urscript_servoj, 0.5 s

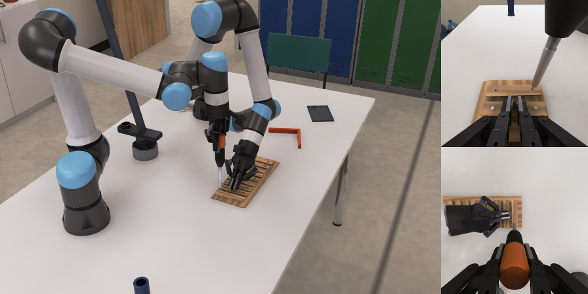R joints 26 -6 116 111 90 27, 390 -114 216, 3 1 -100, -2 -100 -1, 32. L joints 23 33 126 184 44 122, 426 -72 40, -1 -77 -64, -100 2 -1, 8. Camera 1014 -1300 1013, -40 76 -52, 89 45 -2
servoj([0.4511, -0.1035, 2.0166, 1.9325, 1.5787, 0.4733]) # right
rq_move(158) # right
servoj([0.4071, 0.5804, 2.2059, 3.2166, 0.7752, 2.1363]) # left
rq_move(231) # left

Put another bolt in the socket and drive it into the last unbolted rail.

servoj([0.4492, -0.0983, 2.0362, 1.9565, 1.5796, 0.4715]) # right
rq_move(211) # right
servoj([0.4119, 0.5941, 2.2021, 3.2199, 0.7894, 2.1395]) # left
rq_move(228) # left
